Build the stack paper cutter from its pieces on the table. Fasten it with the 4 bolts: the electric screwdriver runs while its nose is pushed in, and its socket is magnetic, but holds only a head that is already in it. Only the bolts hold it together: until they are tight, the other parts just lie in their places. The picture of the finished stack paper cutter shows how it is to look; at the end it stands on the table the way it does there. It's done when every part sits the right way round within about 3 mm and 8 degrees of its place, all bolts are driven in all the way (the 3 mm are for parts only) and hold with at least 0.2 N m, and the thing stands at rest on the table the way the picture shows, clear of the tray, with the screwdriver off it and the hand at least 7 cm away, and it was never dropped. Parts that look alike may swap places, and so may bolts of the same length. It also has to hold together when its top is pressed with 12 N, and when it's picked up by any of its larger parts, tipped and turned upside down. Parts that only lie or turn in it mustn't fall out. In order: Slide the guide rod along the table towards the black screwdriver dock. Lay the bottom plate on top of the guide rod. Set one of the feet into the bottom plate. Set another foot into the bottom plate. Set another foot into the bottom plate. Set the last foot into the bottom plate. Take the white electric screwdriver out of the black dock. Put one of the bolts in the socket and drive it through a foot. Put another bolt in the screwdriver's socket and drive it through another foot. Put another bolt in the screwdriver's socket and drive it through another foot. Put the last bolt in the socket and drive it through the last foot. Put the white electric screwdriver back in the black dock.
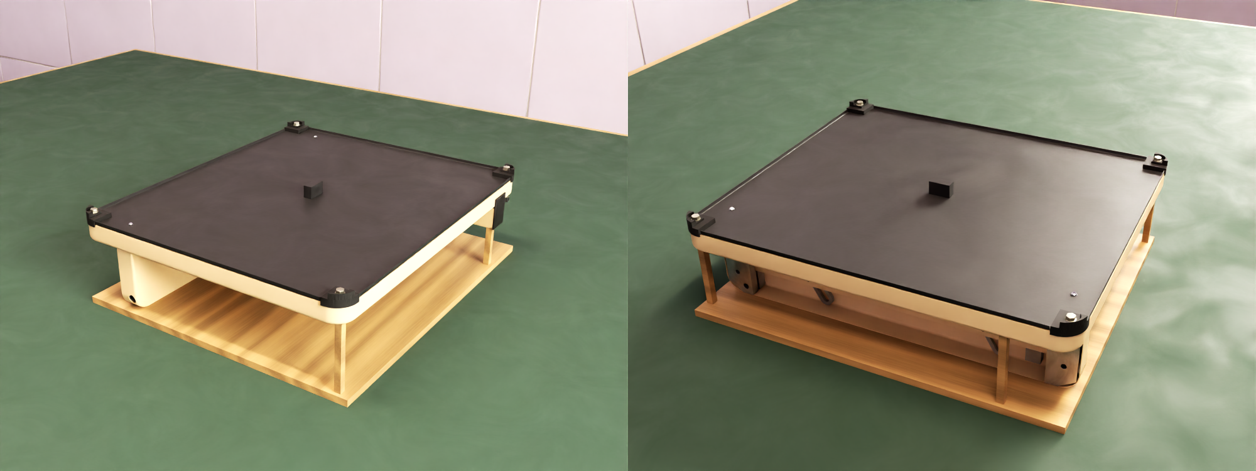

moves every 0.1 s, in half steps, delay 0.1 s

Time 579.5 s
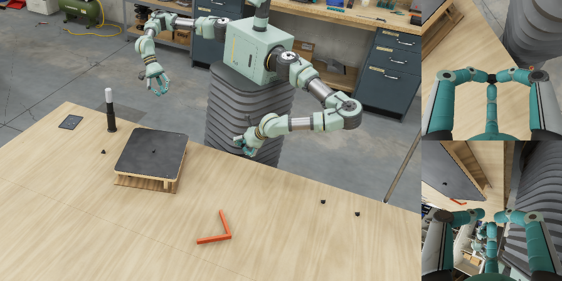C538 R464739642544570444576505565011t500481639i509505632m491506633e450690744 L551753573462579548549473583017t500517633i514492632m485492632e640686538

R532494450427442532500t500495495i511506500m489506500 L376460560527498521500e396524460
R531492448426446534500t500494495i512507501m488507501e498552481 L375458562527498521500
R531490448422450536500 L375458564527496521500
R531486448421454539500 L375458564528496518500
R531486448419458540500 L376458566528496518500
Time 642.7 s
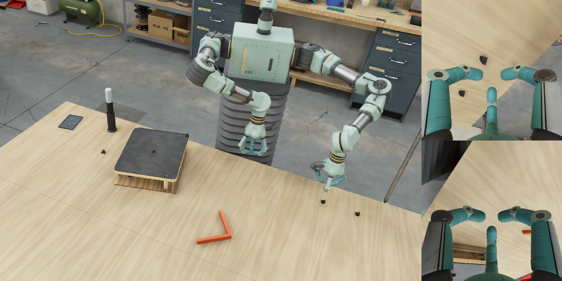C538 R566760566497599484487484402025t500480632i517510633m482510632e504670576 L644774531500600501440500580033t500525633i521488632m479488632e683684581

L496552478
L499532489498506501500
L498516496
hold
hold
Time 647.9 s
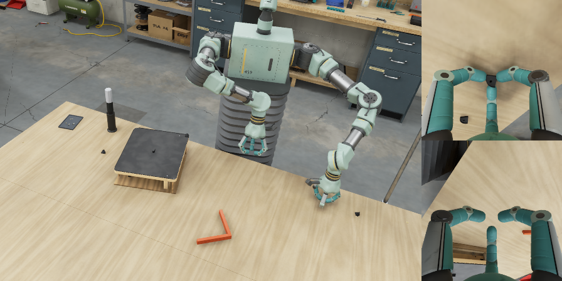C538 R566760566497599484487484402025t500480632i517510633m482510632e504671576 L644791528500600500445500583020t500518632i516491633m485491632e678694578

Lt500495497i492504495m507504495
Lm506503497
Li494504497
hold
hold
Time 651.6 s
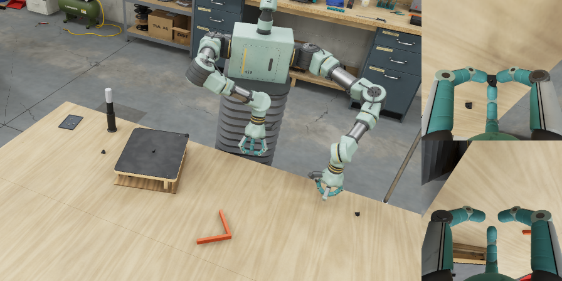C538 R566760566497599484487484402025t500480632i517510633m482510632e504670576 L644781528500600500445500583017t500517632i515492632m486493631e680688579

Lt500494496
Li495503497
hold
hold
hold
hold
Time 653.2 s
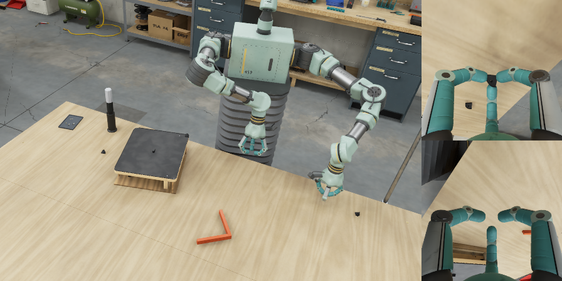C538 R566760566497599484487484402025t500480632i517510633m482510632e504670576 L644781528500600500445500583017t500517632i515492632m487493631e680688579

hold
hold
Lt500494495
hold
hold
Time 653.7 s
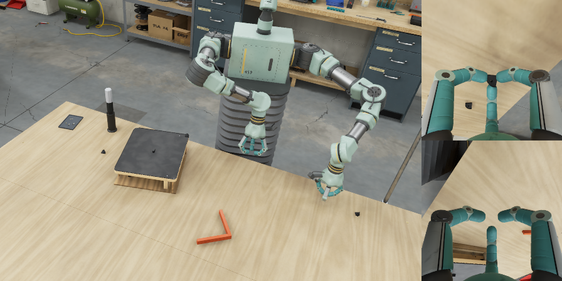C538 R566760566497599484487484402025t500480632i517510633m482510632e504671576 L644781528500600500445500583016t500517632i515492632m487492631e681688579

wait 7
Li496503498
hold
hold
L497496503
R495492504499508494500 L494486505501492502500i496504498
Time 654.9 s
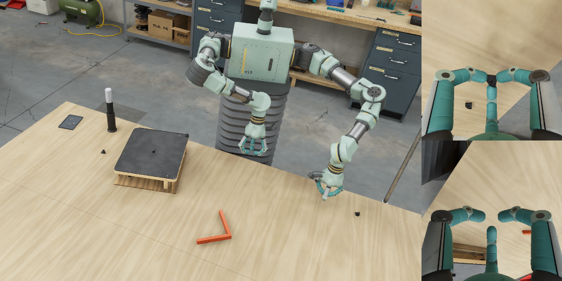C538 R566760566497599484487484402025t500480632i517510633m482510632e504671576 L644781528500600500445500583016t500517632i515492632m487492631e680688579

R493484503499518487500i501500500 L489472505501482506500
R488478503499534478500 L480462509501464513500
R484476503499550470500t500499500 L469458514501446517500
R481474502500562462500 L455458521505430520500
R479474503504572456500i501501500m499501500 L442456527506418523500
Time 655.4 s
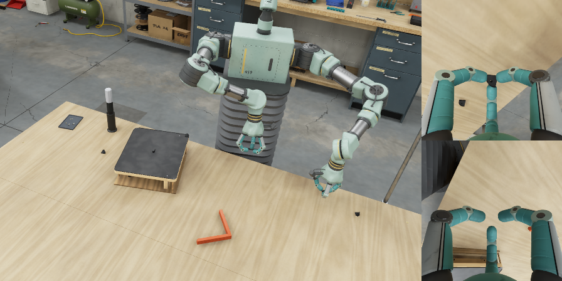C538 R565756566507598483464487408025t500479632i518510633m482510632e495673577 L640776530493600500427495568017t500517632i515492632m487492631e683687581

R477474502507576453500t500499500 L434458528513412527500
R475474503510578449500i501501500 L430458530515408528500
R475474503514578449500 L431458532518408529500m503503498
R474476501518578448500t500499500i501501500m499500500 L431460532522408528500
R474476501522576448500 L432460534524408529500m503503499
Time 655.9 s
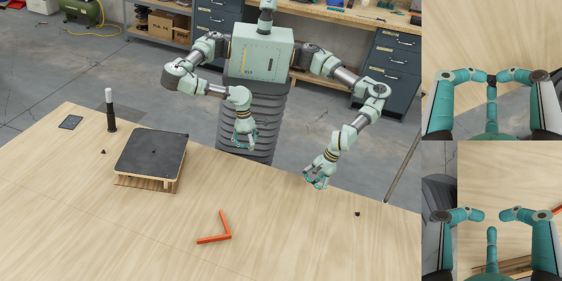C538 R561752566529594481423511437028t500478632i519511633m481511632e475684585 L627768535476597500404476515016t500517632i515492632m487492631e687689584

R473478499526574446500t500499500i501501500m499501500 L431462532529408529500
R473476499530572446500t500499500i501500500m499501500 L430462534531410530500
R472476497535570447500t500499500i501500500m499501500 L429462533533410529500
R472476497537568447500 L429462533538412529500e505514506
R473476499541566446500t500499500i501501500m499500500 L429460533540414530500
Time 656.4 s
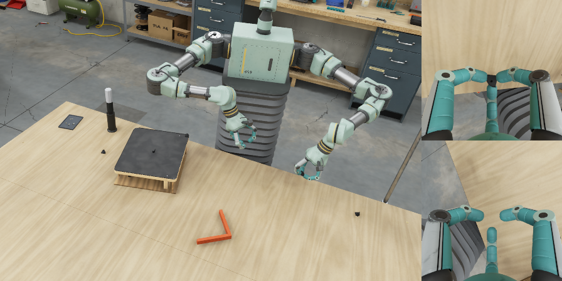C538 R557748565551584480414548483031t500477632i520512633m480512632e460697597 L613761540458591498419462455016t500517632i515492632m487493632e690692587

R474476501546564446500 L429460533545416530500
R474478501547562445500t500498500i501501500m499501500 L427460534547418531500
R472478502552560445500 L428460531551420529500
R473480499554556446500 L430460530554420530500
R472478497557552447500 L430458530555424529500m502502498
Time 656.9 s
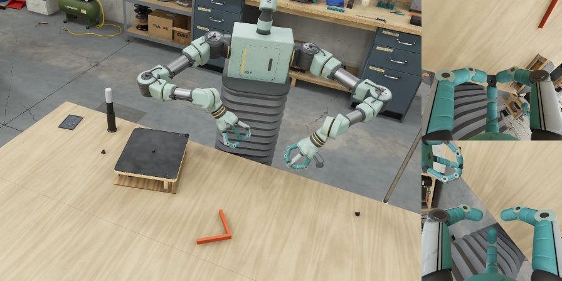C538 R553743565569569480439571534034t500475632i521513633m479513633e450708611 L599754546442582498463472412016t500517632i515492632m487493632e690695588

R476480496559550446500 L431458532558426530500
R476478496562546447500 L431458532563428531500
R477480497565544446500 L429458533564430530500i496505497m502501499
R479478498568540447500 L427460534567432531500
R479478498570538446500 L427462534569434530500
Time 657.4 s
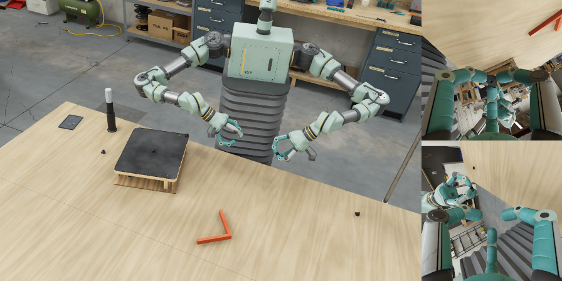C538 R549739564584550481480562576034t500475632i521513633m479513633e446716622 L586746551429570497511507401016t500517631i515492632m487493631e689700588

R484480499571532448500 L430464534572438531500e484528494
R488482497572528447500 L431464536573440530500
R493484499573524449500 L430464534576444531500
R497484499574520450500 L427464534576446531500
R504488498569516455500 L433466531575452529500
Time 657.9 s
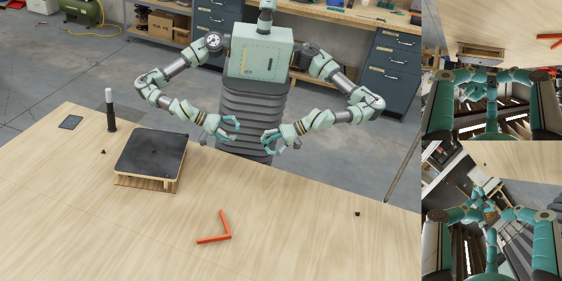C538 R547736564594529483511521597034t500475632i521513633m479513633e446723628 L572740557417556497540555426016t500517631i515492632m487493631e686705586

R508490498564512457500 L436468529569458525500
R516494497551508468500 L449472523557466522500
R521494497537506476500 L460476518545476517500
R522496499522504485500 L475482512527484512500
R515496500512502492500
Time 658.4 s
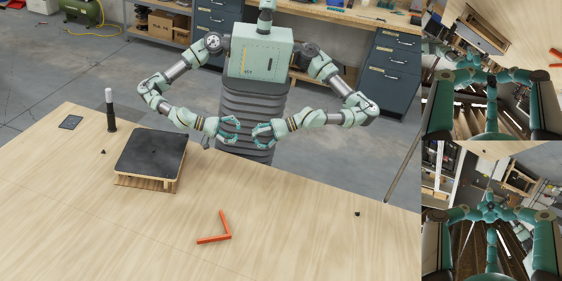C538 R549734563598514484518485597034t500475632i521513633m479513633e450729629 L562735561411545497543581461015t500517631i515492632m487493631e681711585

hold
R503498503
hold
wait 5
Li496506497
hold
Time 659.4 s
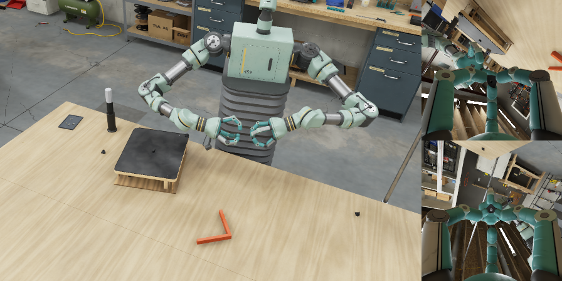C538 R550734563598513484518483597034t500475632i521513633m479513633e450729629 L561734561410544496542583463015t500517631i515492632m487493631e681712585

hold
Li496505497
hold
hold
hold
